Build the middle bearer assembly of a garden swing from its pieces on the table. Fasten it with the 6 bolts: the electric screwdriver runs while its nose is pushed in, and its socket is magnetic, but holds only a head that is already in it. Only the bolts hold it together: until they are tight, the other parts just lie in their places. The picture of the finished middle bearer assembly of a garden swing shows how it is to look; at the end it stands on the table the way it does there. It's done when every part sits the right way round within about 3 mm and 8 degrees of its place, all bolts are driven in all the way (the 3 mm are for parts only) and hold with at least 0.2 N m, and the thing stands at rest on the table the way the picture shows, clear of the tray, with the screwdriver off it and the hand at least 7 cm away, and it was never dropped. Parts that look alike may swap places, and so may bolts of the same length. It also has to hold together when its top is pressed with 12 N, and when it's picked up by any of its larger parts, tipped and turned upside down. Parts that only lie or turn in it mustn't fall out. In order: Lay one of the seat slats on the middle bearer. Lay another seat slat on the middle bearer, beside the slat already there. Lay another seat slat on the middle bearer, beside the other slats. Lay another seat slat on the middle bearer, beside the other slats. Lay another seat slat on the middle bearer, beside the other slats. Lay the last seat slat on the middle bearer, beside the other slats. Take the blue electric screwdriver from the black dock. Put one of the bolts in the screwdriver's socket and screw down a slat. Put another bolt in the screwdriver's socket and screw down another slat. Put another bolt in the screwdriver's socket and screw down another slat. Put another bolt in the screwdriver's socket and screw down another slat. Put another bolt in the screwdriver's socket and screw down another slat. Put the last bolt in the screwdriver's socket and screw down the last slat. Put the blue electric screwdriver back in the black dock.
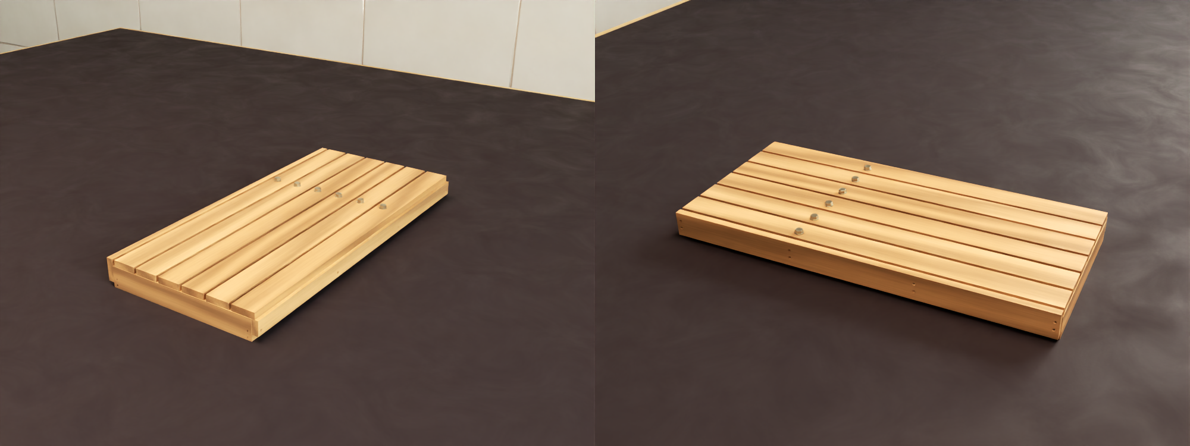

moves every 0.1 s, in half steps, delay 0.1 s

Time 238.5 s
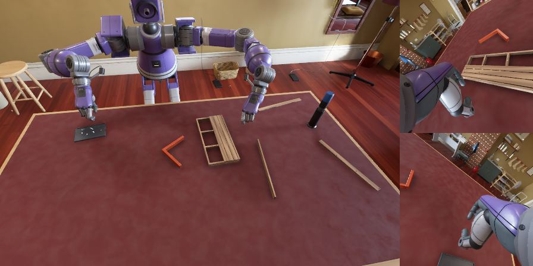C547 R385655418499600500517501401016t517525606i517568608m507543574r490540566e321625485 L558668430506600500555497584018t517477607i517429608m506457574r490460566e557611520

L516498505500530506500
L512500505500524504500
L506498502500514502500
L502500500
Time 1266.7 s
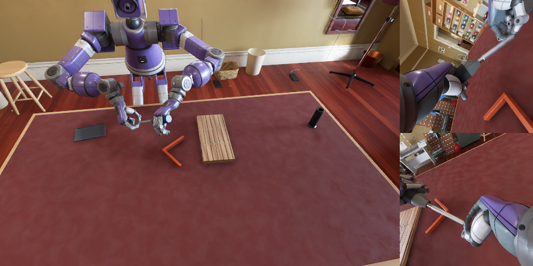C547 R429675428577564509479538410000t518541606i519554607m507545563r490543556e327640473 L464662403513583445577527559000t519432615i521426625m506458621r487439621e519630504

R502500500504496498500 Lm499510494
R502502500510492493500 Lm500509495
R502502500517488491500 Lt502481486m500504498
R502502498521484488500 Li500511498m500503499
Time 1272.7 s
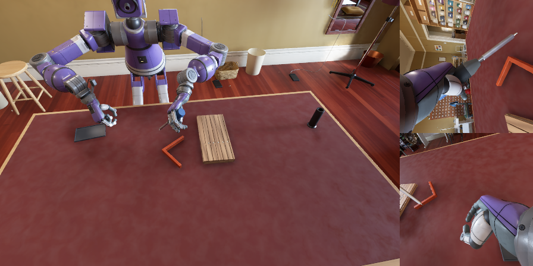C547 R398672434560572536503543410002t518535606i519560608m506544574r490540566e308630484 L485654403543564436579509561000t518432614i521426625m505458621r487439621e524625510

R441486494476488526500 L556480504488492471500
R441484494476488526500 L558482504488492469500
R441482494478488528500 L560482502486492469500
R443482494478488528500 L558480500486494469500
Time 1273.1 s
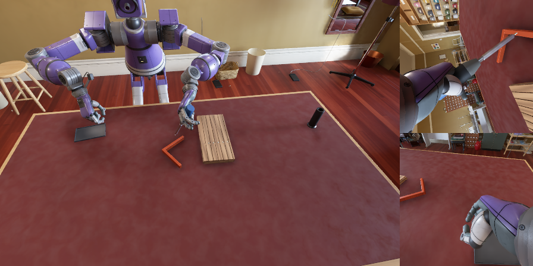C547 R385669432541588525504526404002t518535606i519560608m506544574r490540566e303625489 L499649403560544433575497566000t518432614i521426625m505458621r487439621e526625514

R443484492478488528500e480478524 L556480502486494471500e509498517
R441486494480488528500 L557480506486492471500
R443486494480488528500 L549490506488492475500
R447486494480486528500 L538506505491496481500
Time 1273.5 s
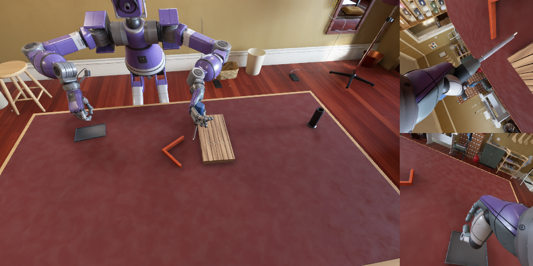C547 R371666430520597512509511401002t518535606i519560608m506544574r490540566e299621494 L512643403571521433570488570000t518432614i521426625m505458621r487439621e528626518

R456488495484488525500 L522516502495498488500
R468492496489492519500 L510518501
R480496499495496510500 L502514500
R492498501
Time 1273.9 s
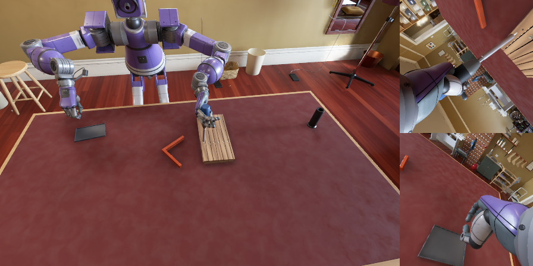C547 R360663428501600501516501401002t518535606i519560608m506544574r490540566e296619498 L518646404574510434567484573000t518432614i521426625m505458621r487439621e529628520

Lm500503499
hold
hold
Lm500503499
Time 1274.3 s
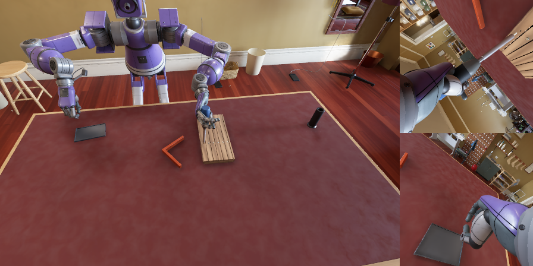C547 R359663428499600500517500401002t518535606i519560608m506544574r490540566e296619499 L518647404574510434567484573000t518432614i521426625m504458621r487439621e529629520

hold
Lm501501499
Lm501502499
hold
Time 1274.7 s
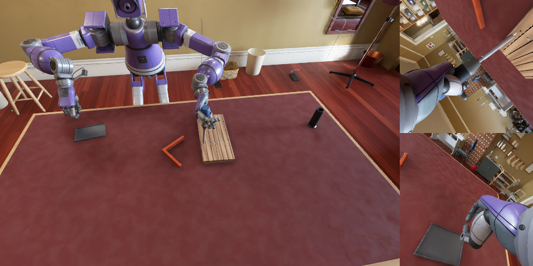C547 R359663428499600500517500401002t518535606i519560608m506544574r490540566e296619499 L518647404574510434567484573000t518432614i521426625m504457622r487439621e529629520

Lm501506497
hold
Lm501505497
Lm501502499
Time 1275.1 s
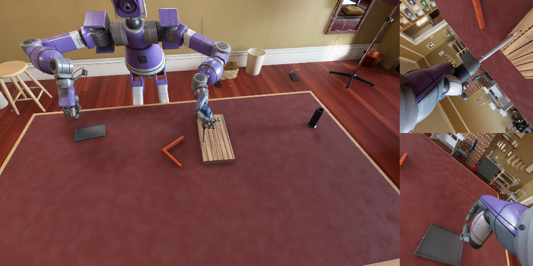C547 R359663428499600500517500401002t518535606i519560608m506544574r490540566e296619499 L518647404574510434567484573000t518432614i521426625m504458622r487439621e529629520

hold
Lm501503499
Lm501507497
L500498504m500508496
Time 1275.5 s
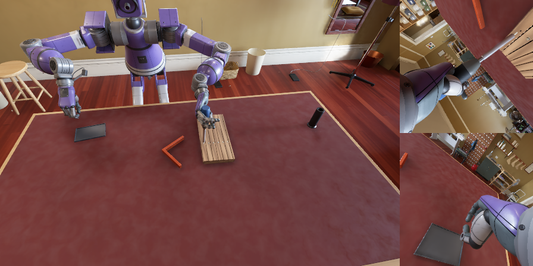C547 R359663428499600500517500401002t518535606i519560608m506544574r490540566e296619499 L518647404574510434567484573000t518432614i521426625m505456622r487439621e529629520

L503496510
L503496510m501504498
L502498506m500505497
Lt503481486m501504498
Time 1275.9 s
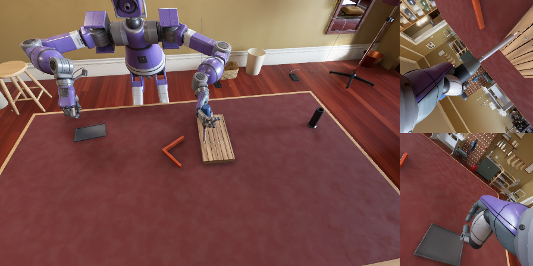C547 R359663428499600500517500401002t518535606i519560608m506544574r490540566e296619499 L519646405574510434567484573000t518432614i521426625m505458621r487439621e529629522

Lm501503499
Lm501503498
hold
Li500510499m500511493
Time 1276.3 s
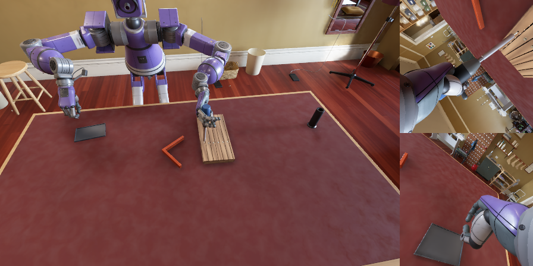C547 R359663428499600500517500401002t518535606i519560608m506544574r490540566e296619499 L519646405574510434567484573000t520432614i521426625m506457622r487439621e530629522

Lm499511493
Lm500509495
Li499511498m500502499
Lm500501501
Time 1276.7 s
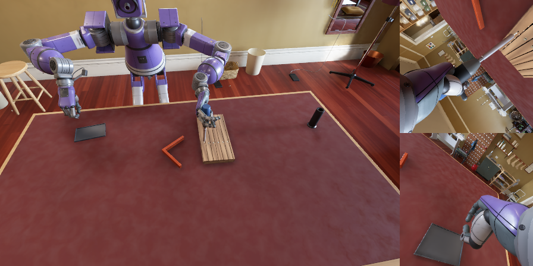C547 R359663428499600500517500401002t518535606i519560608m506544574r490540566e296619499 L519646405574510434567484573000t519432614i522426625m505460619r487439621e530629522

L500502500m500502500
L500504498t502481486m500505497
L500504500m501505497
hold
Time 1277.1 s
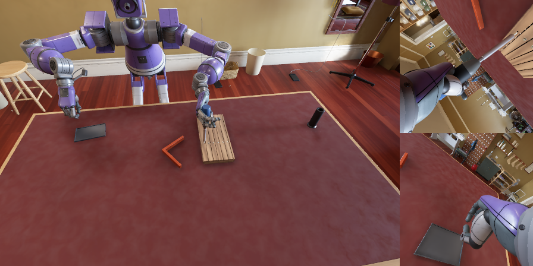C547 R359663428499600500517500401002t518535606i519560608m506544574r490540566e296619499 L519647405574510434567484573000t519432614i521426625m504458621r487439621e529629522

L500502500t502481486m500503499
L500502500m501501500
L500504500
L502504502m501503499
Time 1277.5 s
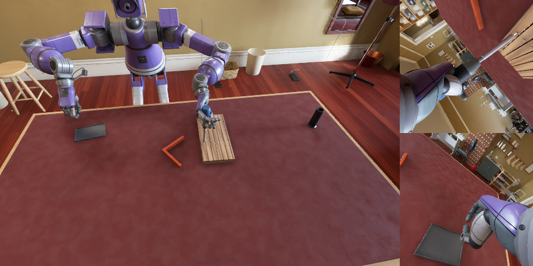C547 R359663428499600500517500401002t518535606i519560608m506544574r490540566e296619499 L519648405574510434567484573000t518432614i521426625m504457622r487439621e529629522

Lm501507495
Lm501508495
L500502500m501506497
Lm500502500
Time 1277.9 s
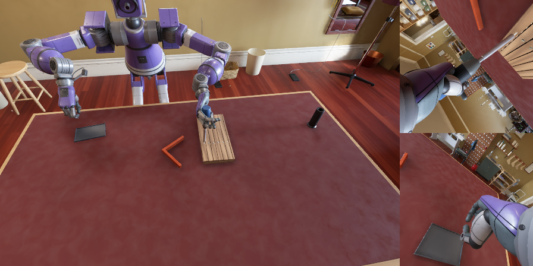C547 R359663428499600500517500401002t518535606i519560608m506544574r490540566e296619499 L519648405574511434567485573000t518432614i521426625m504459620r487439621e529629522

hold
Lm501502499
hold
Lm501504498
L500500500m501507496
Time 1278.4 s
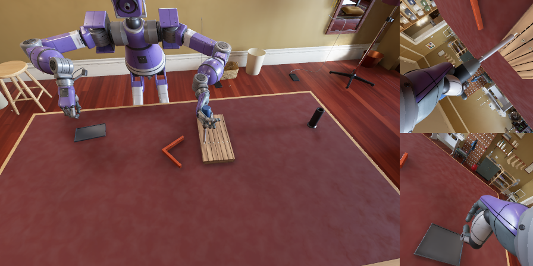C547 R359663428499600500517500401002t518535606i519560608m506544574r490540566e296619499 L519648405574511434567485573000t518432614i521426625m504457622r487439621e529629522

L500498500m501506496
L500496500m501503498
hold
L500496498m500503499
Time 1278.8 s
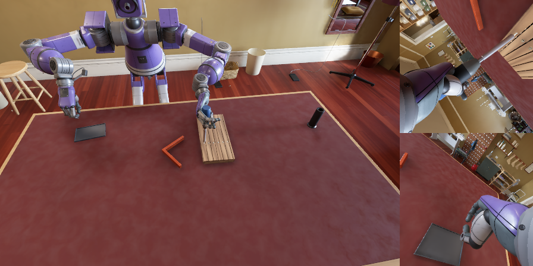C547 R359663428499600500517501401002t518535606i519560608m506544574r490540566e296619499 L519648405574511434567484573000t518432614i521426625m505458620r487439621e529629522

L498496498m500506497
L498498498m501505498
L500502500m501503498
Lm501504498
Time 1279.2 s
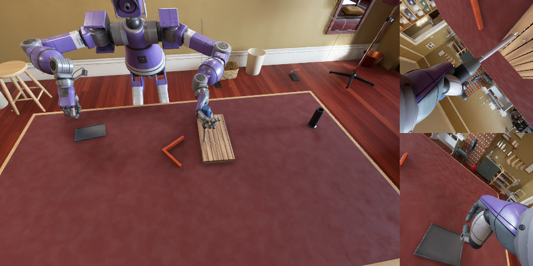C547 R359663428499600500517500401002t518535606i519560608m506544574r490540566e296619499 L519648405574510434567484573000t518432614i521426625m505458621r487439621e529629522

hold
Lm501505497
Lm501502499
Lm501502500
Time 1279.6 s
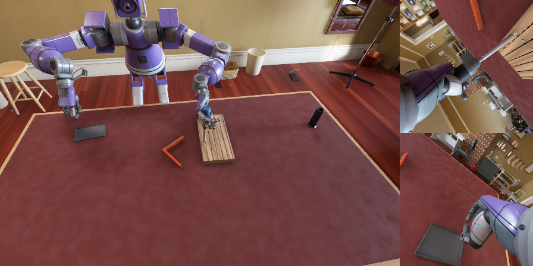C547 R359663428499600500517500401002t518535606i519560608m506544574r490540566e296619499 L519648405574510434567484573000t518432614i521426625m504458621r487439621e529630522

hold
Lm501506497
Lt502482487m501508495
L498500500
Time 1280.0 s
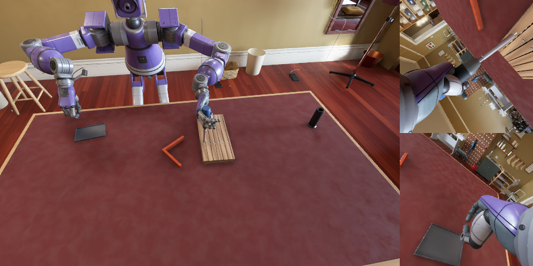C547 R359663428499600500517500401002t518535606i519560608m506544574r490540566e296619499 L519648405574510434567484573000t518432614i521426625m505457622r487439621e529630522

L498504500m501503499
L498508502m501501500
L500508502m500504498
L500508502m500509494
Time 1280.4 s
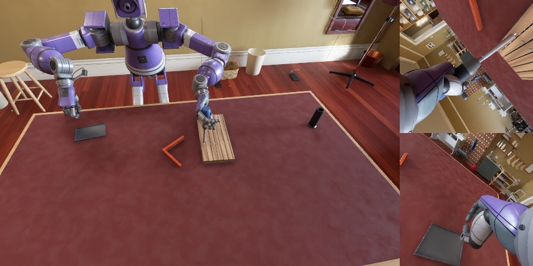C547 R359663428499600500517500401002t518535606i519560608m506544574r490540566e296619499 L519649405574510434567484573000t519432614i521426625m505457622r487439621e529630522

L500508502m500510493
L500510502m500509494
L500512502m500503499
L500512500i500511498m500501501
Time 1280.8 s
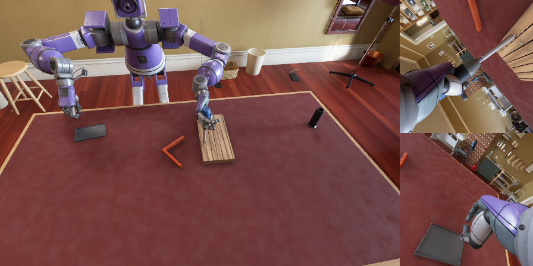C547 R359663428499600500517500401002t518535606i519560608m506544574r490540566e296619499 L519650405574510434567485573000t518432614i521426625m505460619r487439621e529631522

L500512500t502481486m500502500
L500512502m500505497
L500512502
hold
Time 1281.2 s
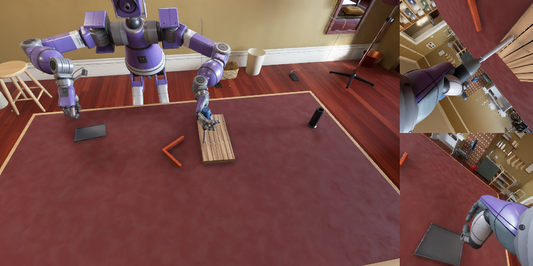C547 R359663428499600500517500401002t518535606i519560608m506544574r490540566e296619499 L519651405574511434567485573000t518432614i522426625m505458621r487439621e529631522

hold
L500510500
L500512500
hold
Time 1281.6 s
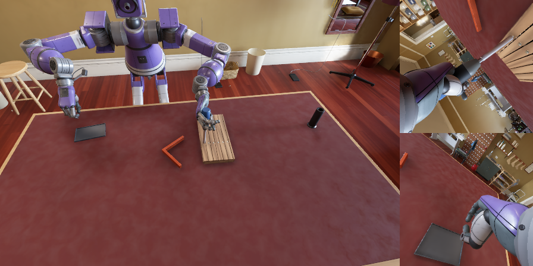C547 R359663428499600500517500401002t518535606i519560608m506544574r490540566e296619499 L519651405574511434567485573000t518432614i522426625m505459620r487439621e529631522

Lm500505498
hold
hold
hold
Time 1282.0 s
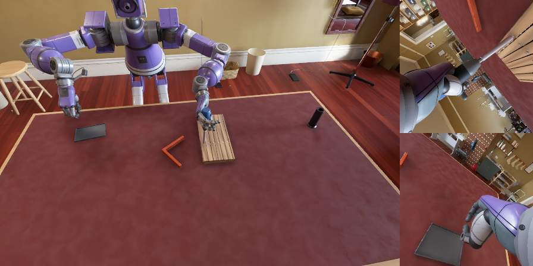C547 R359663428499600500517500401002t518535606i519560608m506544574r490540566e296619499 L519651405574511434567485573000t518432614i522426625m505458621r487439621e529631522

L498510500
hold
hold
hold
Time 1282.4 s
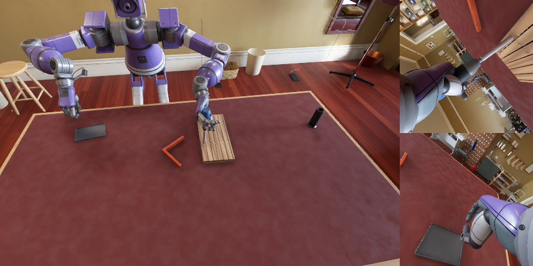C547 R359663428499600500517500401002t518535606i519560608m506544574r490540566e296619499 L519651405574511434567485573000t518432614i522426625m505458621r487439621e529631522

hold
L500512500
Lt503481486
hold
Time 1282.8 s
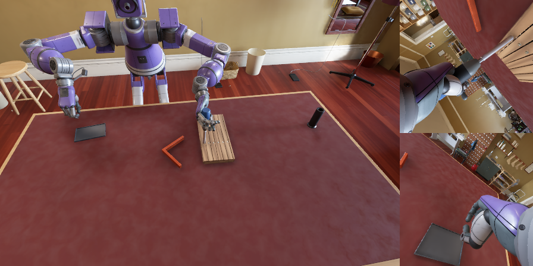C547 R359663428499600500517500401002t518535606i519560608m506544574r490540566e296619499 L519651405574511434567485573000t518432614i522426625m505458621r487439621e529631522

hold
L498510502
hold
hold
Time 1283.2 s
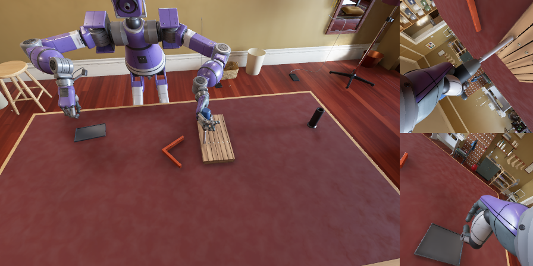C547 R359663428499600500517500401002t518535606i519560608m506544574r490540566e296619499 L519652405574511434567485573000t519432614i522426625m505458621r487439621e529631522

hold
L500512502
L502512500
hold
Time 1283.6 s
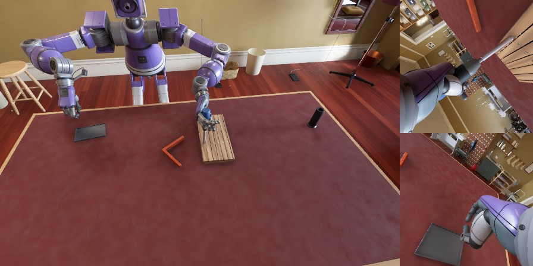C547 R359663428499600500517500401002t518535606i519560608m506544574r490540566e296619499 L519652405574511434567485573000t519432614i522426625m505458621r487439621e529631522

hold
hold
hold
hold
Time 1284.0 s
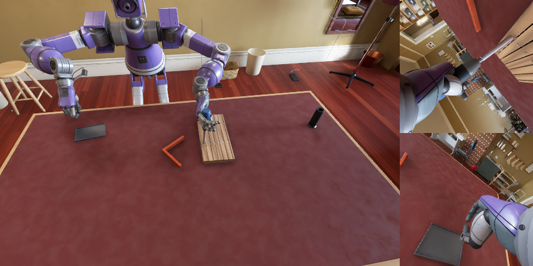C547 R359663428499600500517500401002t518535606i519560608m506544574r490540566e296619499 L519652405574511434567485573000t519432614i522426625m505458621r487439621e529631522

hold
L500512502
hold
L500512500e500498498
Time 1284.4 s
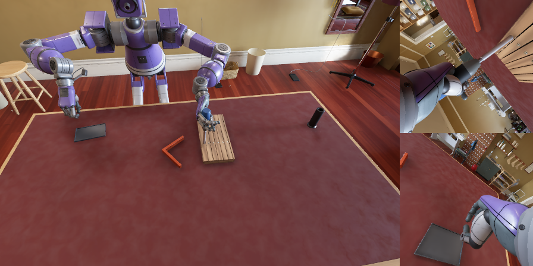C547 R359663428499600500517500401002t518535606i519560608m506544574r490540566e296619499 L519652405574511434567485573000t519432614i522426625m505458621r487439621e529632522

hold
hold
L498510500
hold
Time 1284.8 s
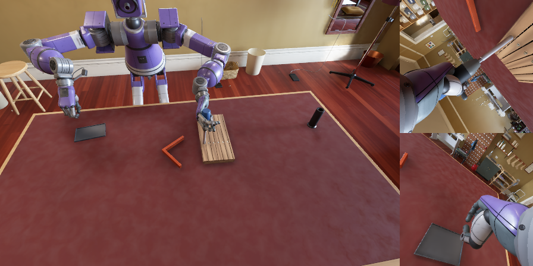C547 R359663428499600500517500401002t518535606i519560608m506544574r490540566e296619499 L519652405574511434567485573000t519432614i522426625m505458621r487439621e529631522

hold
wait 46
L500504500
L500500502500500500500t503481486
L502500506496500502500
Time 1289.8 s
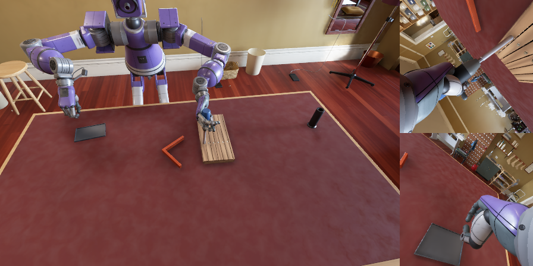C547 R359663428499600500517500401002t518535606i519560608m506544574r490540566e296619499 L519652405574511434567485573000t519432614i522426625m505458621r487439621e529631522

L509500509492500507500
L515504519489500511500i499511498
L520506529483500515500
L524508532479500520500
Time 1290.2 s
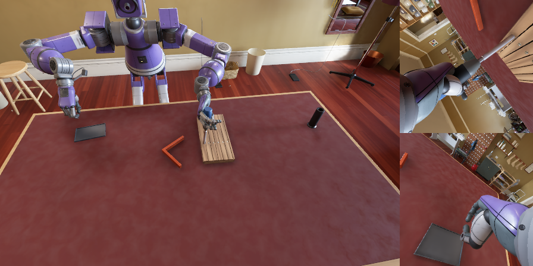C547 R359663428499600500517501401002t518535606i519560608m506544574r490540566e296619499 L521651407574511433568492573000t519432614i522426625m505458621r487439621e530632525

L524510528479502520500
L524514526479502520500
L522514526481500519500
L520514521483500515500
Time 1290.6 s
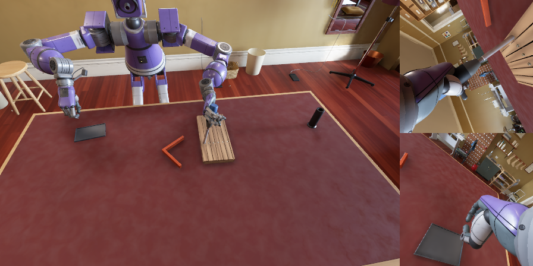C547 R359663428499600500517500401002t518535606i519560608m506544574r490540566e296619499 L526653414572511431567514573000t519432614i521426625m505458621r487439621e532635534

L515512515487500513500
L509508509493500509500
hold
L498502500
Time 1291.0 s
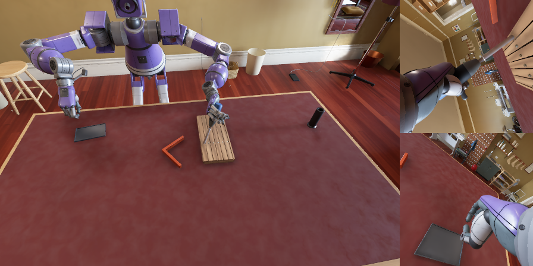C547 R359663428499600500517500401002t518535606i519560608m506544574r490540566e296619499 L530656417571511430566527571000t519432614i521426625m505458621r487439621e532638538

hold
hold
hold
hold
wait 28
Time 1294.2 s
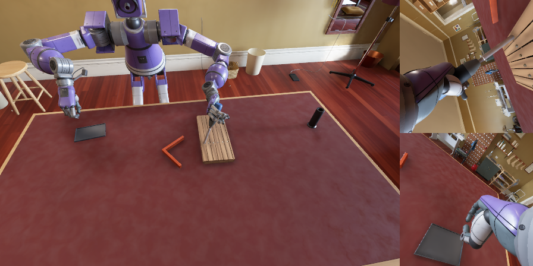C547 R359663428499600500517500401002t518535606i519560608m506544574r490540566e296619499 L530656417571511430565527571000t519432614i521426625m505458621r487439621e532638538

hold
hold
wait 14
L498500498
L498494498
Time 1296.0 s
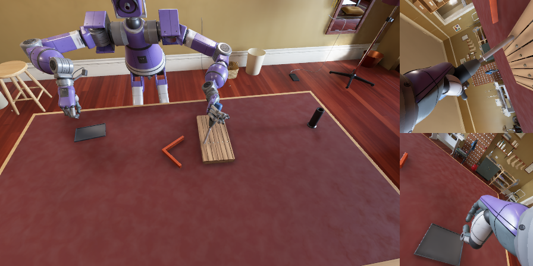C547 R359663428499600500517500401002t518535606i519560608m506544574r490540566e296619499 L530656417571511430565527571000t519432614i521426625m505458621r487439621e532638538

L500490498
L500488500
L500490500
hold
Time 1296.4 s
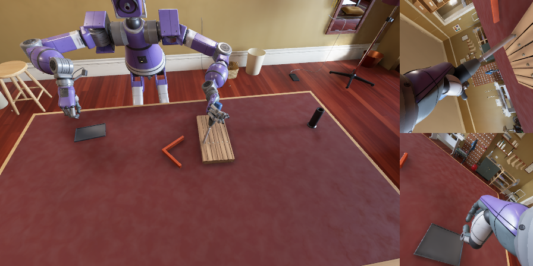C547 R359663428499600500517501401002t518535606i519560608m506544574r490540566e296619499 L529654417571511430566527571000t519432614i521426625m505458621r487439621e532638538

hold
hold
hold
hold
hold
hold
hold
hold
hold
hold
hold
hold
hold
hold
hold
hold
hold
Lt502481487
hold
hold
Lt503480485
hold
hold
Lt503481486
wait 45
Lm500506497
hold
Lt502481486
Lm500506496
Li500510499m500507496
Lm500506496
Lm500505497
Li499511498
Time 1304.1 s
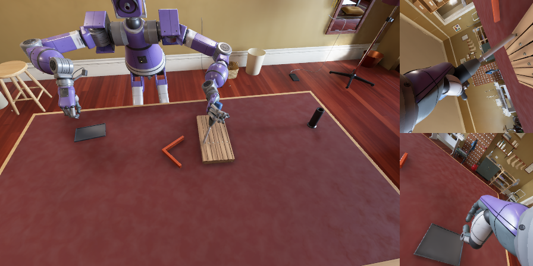C547 R359663428499600500517500401002t518535606i519560608m506544574r490540566e296619499 L530654417571511430565527571000t519432614i522426625m505458621r487439621e532637538

Lm500504498
hold
Lm500505498
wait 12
L500494502
L500480502
L508466497502498500500
L519454489508494497500
L534450477514488493500
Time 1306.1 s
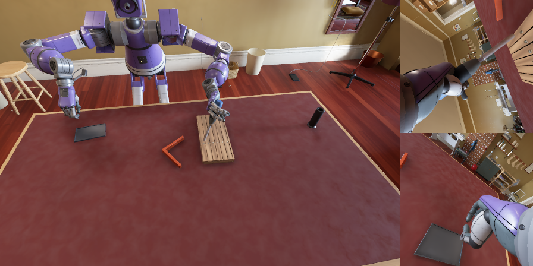C547 R359663428499600500517500401002t518535606i519560608m506544574r490540566e296619499 L530650417571511431565526571000t519432614i522426625m505458621r487439621e533636538

L554446466517484491500e501464464
L565448459519482489500
L567446459521480488500
L565448463521480488500
